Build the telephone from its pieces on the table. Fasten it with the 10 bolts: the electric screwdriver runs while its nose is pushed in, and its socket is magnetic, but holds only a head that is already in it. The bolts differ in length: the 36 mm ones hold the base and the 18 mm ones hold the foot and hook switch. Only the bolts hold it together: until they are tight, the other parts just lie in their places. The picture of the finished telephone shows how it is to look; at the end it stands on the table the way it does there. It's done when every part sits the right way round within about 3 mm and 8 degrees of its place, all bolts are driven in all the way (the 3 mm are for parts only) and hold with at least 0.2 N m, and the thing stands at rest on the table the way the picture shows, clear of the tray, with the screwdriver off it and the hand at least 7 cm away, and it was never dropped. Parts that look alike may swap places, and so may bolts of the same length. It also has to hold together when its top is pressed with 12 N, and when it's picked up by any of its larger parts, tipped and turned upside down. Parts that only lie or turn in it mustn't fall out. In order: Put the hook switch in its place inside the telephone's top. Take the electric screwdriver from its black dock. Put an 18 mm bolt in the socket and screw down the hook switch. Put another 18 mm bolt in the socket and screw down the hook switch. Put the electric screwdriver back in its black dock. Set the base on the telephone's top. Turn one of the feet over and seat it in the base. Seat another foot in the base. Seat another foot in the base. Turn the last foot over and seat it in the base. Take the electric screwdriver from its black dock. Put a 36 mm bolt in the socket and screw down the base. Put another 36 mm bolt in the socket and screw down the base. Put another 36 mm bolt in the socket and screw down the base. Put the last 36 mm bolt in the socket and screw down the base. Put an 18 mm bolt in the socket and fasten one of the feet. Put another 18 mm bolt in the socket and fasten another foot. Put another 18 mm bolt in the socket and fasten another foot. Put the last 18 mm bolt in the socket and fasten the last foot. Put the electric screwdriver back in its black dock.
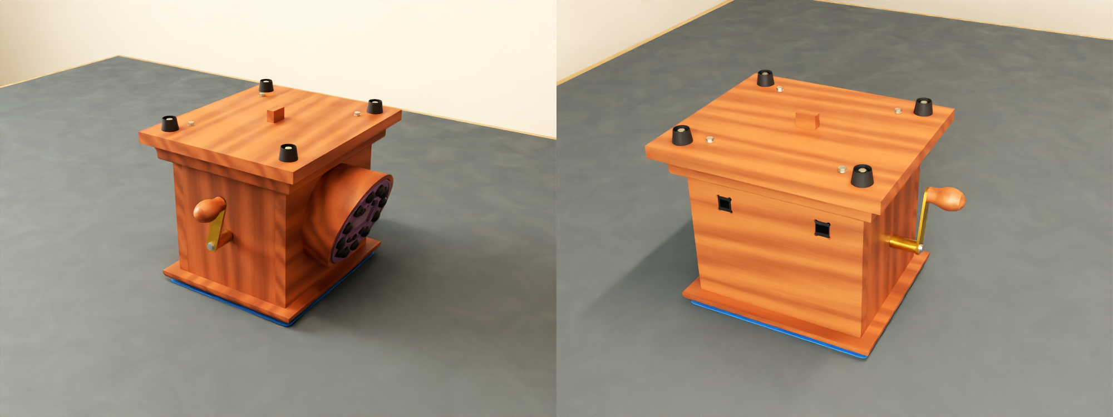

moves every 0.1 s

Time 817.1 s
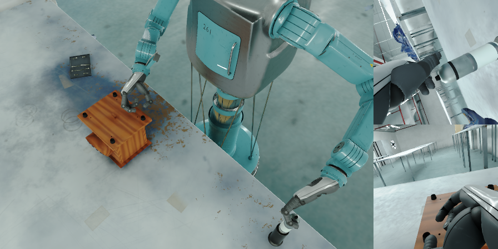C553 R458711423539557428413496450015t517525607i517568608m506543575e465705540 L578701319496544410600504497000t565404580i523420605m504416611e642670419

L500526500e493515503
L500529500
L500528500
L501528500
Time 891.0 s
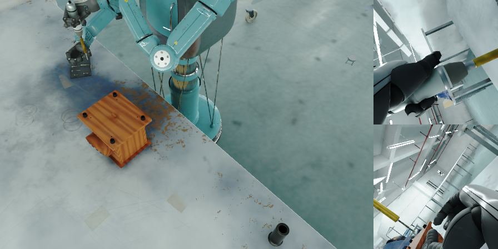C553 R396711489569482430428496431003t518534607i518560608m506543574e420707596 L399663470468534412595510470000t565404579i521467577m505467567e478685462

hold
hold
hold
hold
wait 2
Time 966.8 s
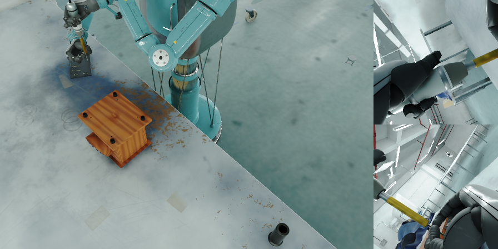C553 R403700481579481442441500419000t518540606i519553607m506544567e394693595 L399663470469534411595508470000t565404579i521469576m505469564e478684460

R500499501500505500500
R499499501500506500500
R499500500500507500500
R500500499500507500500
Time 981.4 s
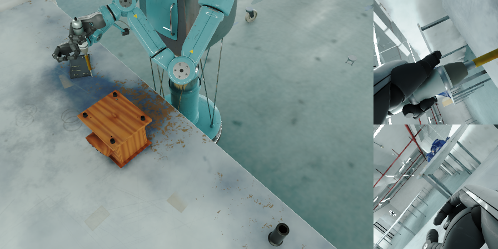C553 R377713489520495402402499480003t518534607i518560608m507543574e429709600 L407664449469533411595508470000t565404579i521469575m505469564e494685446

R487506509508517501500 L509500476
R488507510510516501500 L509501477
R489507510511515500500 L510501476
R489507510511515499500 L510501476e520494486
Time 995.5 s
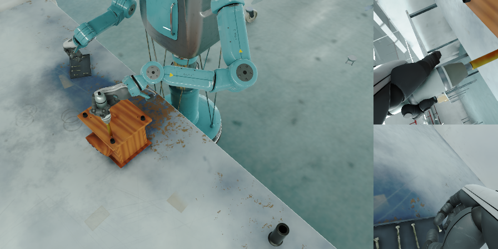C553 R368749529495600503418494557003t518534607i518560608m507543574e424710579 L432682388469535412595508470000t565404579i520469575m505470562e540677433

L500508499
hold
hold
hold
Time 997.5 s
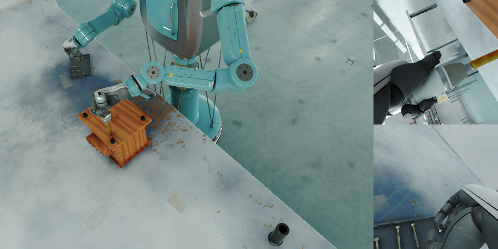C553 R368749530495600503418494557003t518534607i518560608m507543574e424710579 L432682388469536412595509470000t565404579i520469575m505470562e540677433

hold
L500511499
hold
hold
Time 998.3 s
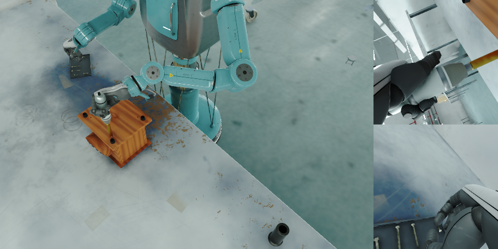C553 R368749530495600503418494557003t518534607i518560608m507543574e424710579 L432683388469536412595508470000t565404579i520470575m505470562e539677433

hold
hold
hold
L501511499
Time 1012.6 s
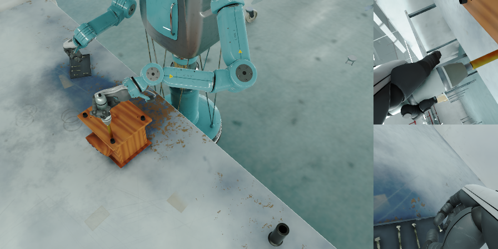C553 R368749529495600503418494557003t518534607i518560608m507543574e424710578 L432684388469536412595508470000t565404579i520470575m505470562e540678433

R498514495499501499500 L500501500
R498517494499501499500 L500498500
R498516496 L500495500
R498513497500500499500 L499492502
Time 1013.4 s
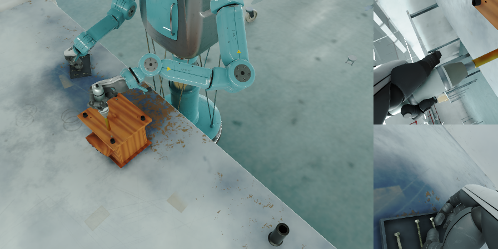C553 R367758527497600502418496557002t518534606i518560608m507543574e424709575 L430678393469535412595508470000t565404579i521470575m505470562e537677432

R501503500t500503499i500496499m500500499 L488490531
R501503500500500500500t500505497i501494497m500500497 L487491534
Rt500507497i501494497 L486492534
Ri501495498m500500497 L486492534
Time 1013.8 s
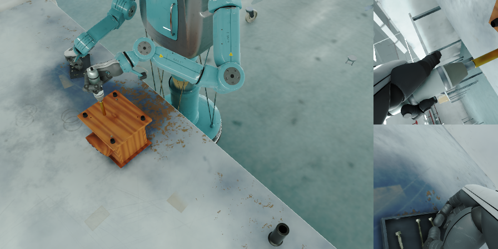C553 R367759527497600502418496558000t518539604i519555605m507543571e425709575 L425674406469535412595508470000t565404579i521470575m505470562e529681434

Rm500500497 L487492535
Rm500500497 L487492535
Rt501503499i501496499m500500497 L486492535
Rt501504499m500500497 L487492535500500499500
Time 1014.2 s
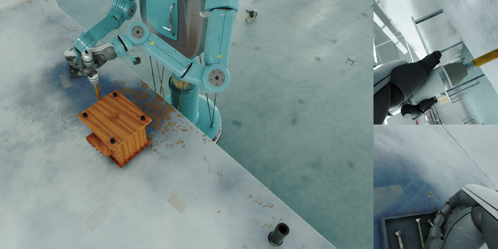C553 R367759527497600502418496558000t518540604i519554605m507543568e425709575 L419671419469535412595508470000t565404579i521470575m505470562e518685437

Rm500500497 L487492535
Ri500496499m500500497 L487493535
Rt500503499i500497499m500501498 L486493535
L486492535
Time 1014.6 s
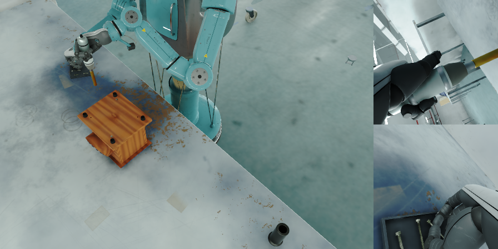C553 R367759526496600502418496558000t518540605i519554606m507544564e425709575 L413668435470535411595507470000t565404579i521470575m505470562e505687443

L486491535
Rt500504498i500496498 L486491534
Rt500505498 L486492534
R501501501i501495498m500501499 L487492535
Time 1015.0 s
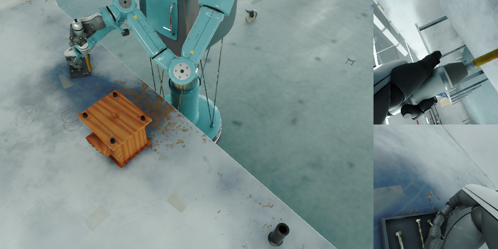C553 R367759526496600502418496558000t518540604i519554606m507544564e425709575 L408665448470535411595507470000t565404579i521470575m505470562e492687450

L487491535
L487492534
R500500501 L488494532
R500499500 L490497527
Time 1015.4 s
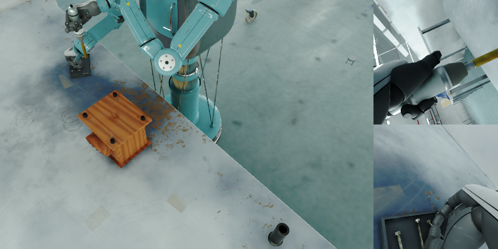C553 R367758527497600502418496558000t518540605i519553607m507545563e425709575 L401662464470535411595507470000t565404579i521470575m505470561e481685459

R500497500 L492500521e487493508
R501496500 L495502514500501500500e492491500
R500496500t501505498i501494497 L497503507e496493495
L499504503
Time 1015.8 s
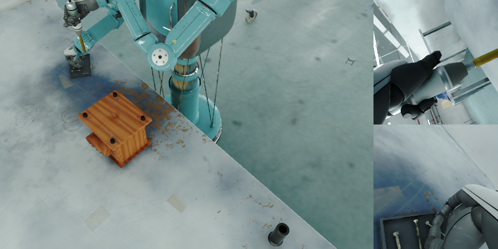C553 R367757527497600502418496557000t518541605i519553607m507545563e425709576 L398662470469534411595507470000t565404579i521470575m505470561e477682460

L500502501501500499500
Rt501506497
hold
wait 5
R500499500t501505498
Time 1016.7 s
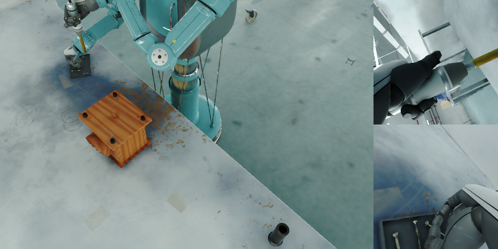C553 R367757527497600502418496558000t518541605i520553607m507545563e424710575 L398663470469535411595506470000t565404579i521470575m505470561e477682460

R500492500t500504498i500496497
R500485500t500503499i500497498
R500488500t500502499e496498502
R500495501i501498498m500500501
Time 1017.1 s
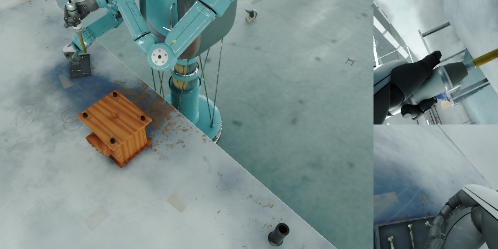C553 R367753527497600502418496557000t517541605i519553607m507545563e424709576 L398663470469535411595507470000t565404579i521470575m505470561e477682460

Rt501501500m500499501 L500500500
Rm500499502
Ri500498499m500499502
Rm500500502
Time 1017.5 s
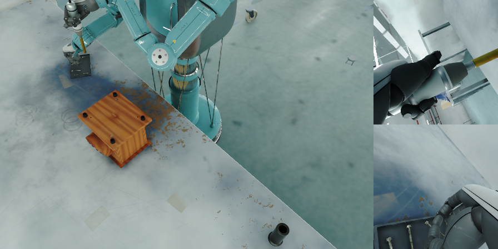C553 R367753527497600502418496558000t518540606i520553607m507544565e423709576 L398663470469535411595506470000t565404579i521470575m505470561e477682460

Rt500501500m500500502
hold
hold
Rm500500501
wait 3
Rm500500501
hold
hold
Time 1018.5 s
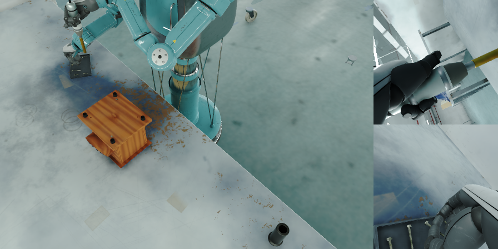C553 R367753527497600502418496558000t518540606i519553607m507544568e423709576 L398663470469535411595506470000t565404579i521470575m505470561e477682460

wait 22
R500499499
R501495499500499500500
R502491498499497499500
R503489495498494497500
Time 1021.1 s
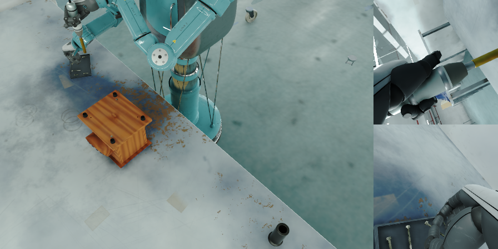C553 R367750526498600501417498555000t518540606i519553607m507544568e423709576 L398663470469535411595506470000t565404579i521470575m505470561e477682460

R503491492496491496500
R504496488495487495500
R507501487495484493500
R508503486495483493500
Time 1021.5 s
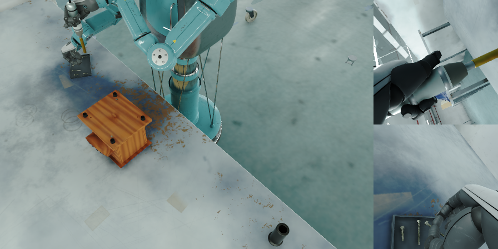C553 R370749521507600496408508538000t518540606i519553607m507544568e423709578 L398663470469535411595506470000t565404579i521470575m505470561e477682460

R509503487494484493500t499501500
R510503486494484492500
R510502486494483492500
R510501486493483493500
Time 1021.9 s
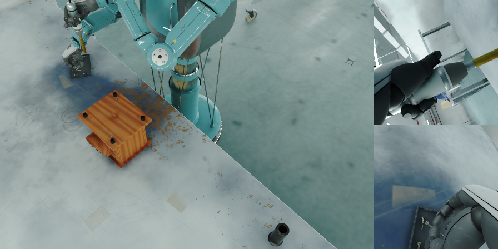C553 R375750515519598491403520513000t517540606i519553607m507544568e422709581 L398663470469535411595506470000t565404579i521470575m505470561e477682460

R511501487492484494500
R513500486491485493500e496499509
R514499486491485493500
R514498485490486493500
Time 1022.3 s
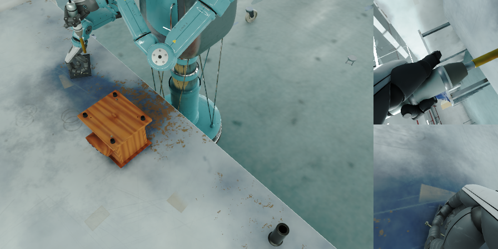C553 R381750509531594485405530489000t517540606i519553607m507544568e421709584 L398663470469535411595506470000t565404579i521470575m505470561e477682460

R514498485489487493500
R514497484488488493500
R515496484486489493500
R515495484485490493500
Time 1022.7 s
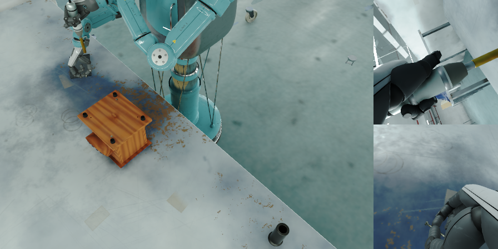C553 R388748502544586475412535467000t517540606i519553607m507544568e421709586 L398663470469535411595506470000t565404579i521470575m505470561e477682460

R513493484484492494500
R512492484483494494500
R512491484483496493500
R511490485483497493500
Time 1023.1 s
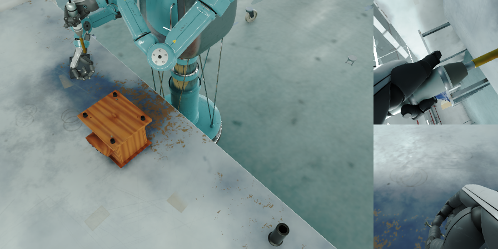C553 R393744495555574460419534452000t517540606i519553607m507544568e423709588 L398663470469535411595506470000t565404579i521470575m505470561e477682460

R511490485482498493500
R510489487482499493500
R509488487482499493500
R507487488482500493500
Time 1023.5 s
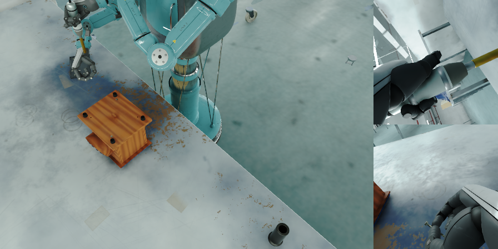C553 R398739488562556445424528442000t517540606i519553607m507544568e427710589 L398663470469535411595506470000t565404579i521470575m505470561e477682460

R507488490482501493500
R507487491482500493500
R507486491482500493500e502500503
R505485491482501493500e499499504
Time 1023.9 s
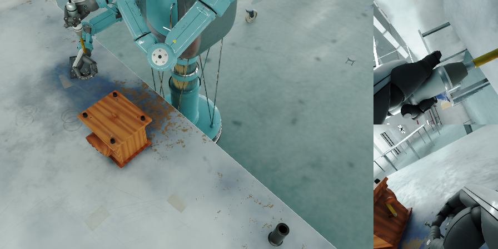C553 R401732484567533433426521436000t517540606i519553607m507544568e429711590 L398663470469535411595507470000t565404579i521470575m505470561e477682460

R504486493482501493500
R504485495482501493500e505501499
R504484496482501493500e505502498
R503485497482501494500t501501499e504502496
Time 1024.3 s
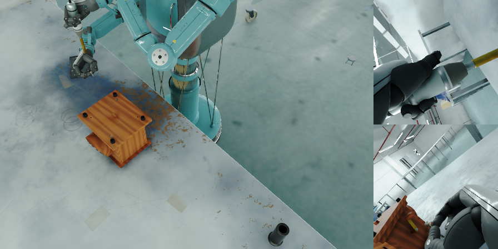C553 R402725482568508427427511433000t517540606i519553607m507544568e430711590 L398663470469535411595506470000t565404579i521470575m505470561e477682460

R503485497482501493500e506502493
R503485498483500493500e505501491
R502486499485500494500
R501490500489500496500e502500493
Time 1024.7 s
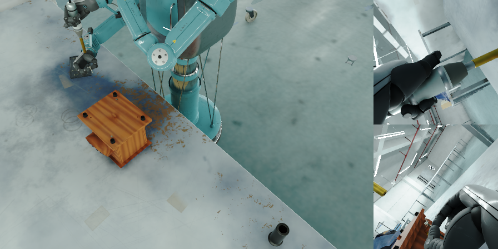C553 R403718481567486427427503432000t518540606i519553607m507544568e433712586 L398663470469535411595507470000t565404579i521470575m505470561e477682460

R502494500493500498500
R501498500497500499500
hold
hold
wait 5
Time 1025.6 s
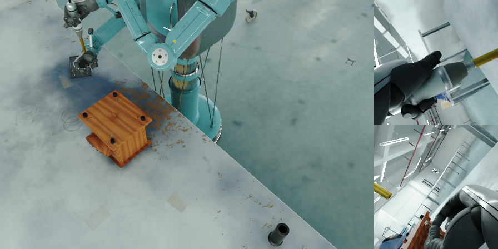C553 R403717481567482428427501432000t518540606i519553607m507544568e433712585 L398663470469535411595506470000t565404579i521470575m505470561e477682460

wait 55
Rt499502499
hold
hold
hold
hold
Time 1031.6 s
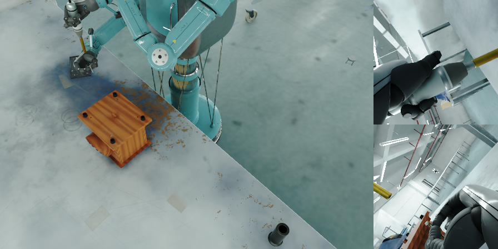C553 R403717481567482428427501432000t517540606i519553607m507544568e433712585 L398663470469535411595506470000t565404579i521470575m505470561e477682460

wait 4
Rt501502499
Ri500499500
hold
hold
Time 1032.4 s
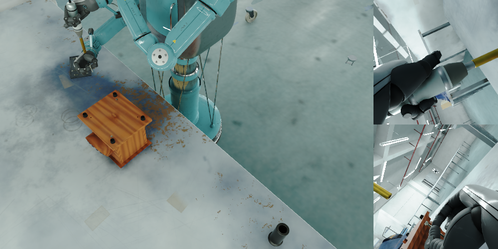C553 R403717481567482428427501432000t518540606i519553607m507544568e433712585 L398663470469535411595506470000t565404579i521470575m505470561e477682460

hold
hold
hold
hold
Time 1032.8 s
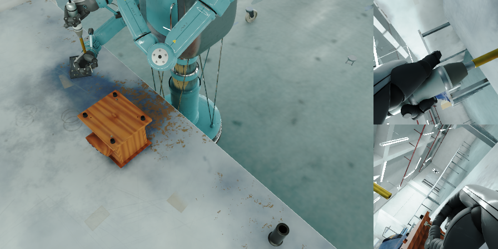C553 R403717481567482428427501432000t518540606i519553607m507544568e433712585 L398663470469535411595506470000t565404579i521470575m505470561e477682460

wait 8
Ri500498499
hold
hold
hold
hold
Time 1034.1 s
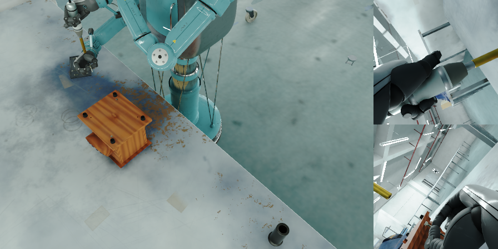C553 R403717481567482428427501432000t518540606i519553607m507544568e433712585 L398663470469535411595506470000t565404579i521470575m505470561e477682460

hold
hold
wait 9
Rt500501499
hold
